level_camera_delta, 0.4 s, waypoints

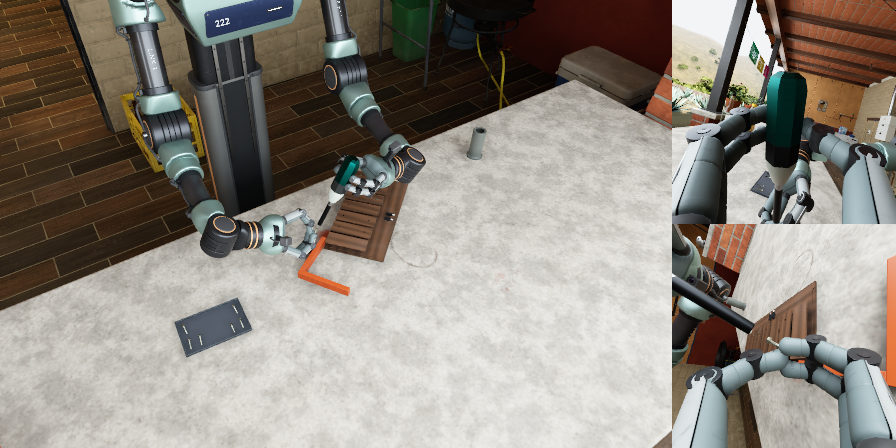R -52 867 843, 82 40 42, -7 78 -62, 0, tips 0 -5 128, 12 4 130, -12 3 130. L 21 703 854, -65 -38 -65, -62 -23 75, 27, tips 0 23 145, 12 -21 147, -12 -22 146. Base. Camera 964, 0 70 71, 100 0 0

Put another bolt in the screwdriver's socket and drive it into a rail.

R500499501500499500500t500503499i500498499m500497499 L498502500500500500485t500473488i500522491m500521492 B500500500
